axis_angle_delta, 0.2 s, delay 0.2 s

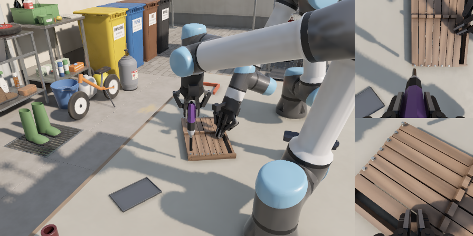R 323 -18 813, 22 38 -90, 87 -50 0, 9. L 390 155 978, 2 0 -100, -89 -45 -2, 29. Camera 72 1046 1454, 34 -82 -47, -93 -38 -2

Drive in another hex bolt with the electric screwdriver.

right position: -0.1 0.0 -0.9; rotation: -0.65 0.76 0.02 0.5; gripper: 1.0
left position: 0.3 -0.8 -1.2; gripper: 1.8
